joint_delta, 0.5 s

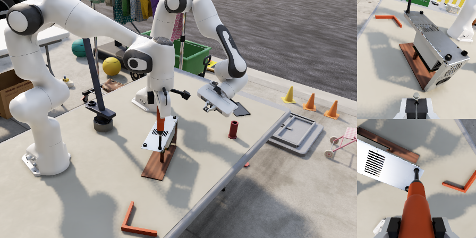R joints 7 -13 20 130 6 61 -23, 481 -126 346, 1 1 -100, 74 -67 0, 35. L joints -27 11 22 138 64 77 -132, 482 227 204, -16 -92 -36, -97 7 25, 2. Camera 1164 -1007 1012, -48 70 -53, 80 59 6

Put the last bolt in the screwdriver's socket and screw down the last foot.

R501499501508500490501465 L493567576494588496320498
